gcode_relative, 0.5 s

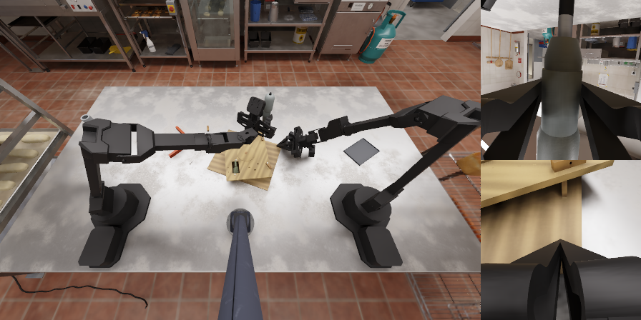R 350 -186 779, 19 72 -67, 97 -25 0, 0. L 381 -106 954, 80 -56 -21, 57 82 -1, 29. Head 0 60. Camera -93 0 1412, 50 0 -87, 0 -100 0

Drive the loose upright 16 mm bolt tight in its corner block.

T2 G91 G1 X1.0 Y-4.6 Z-0.4 A0.1 B0.1 C0.2 S19.2
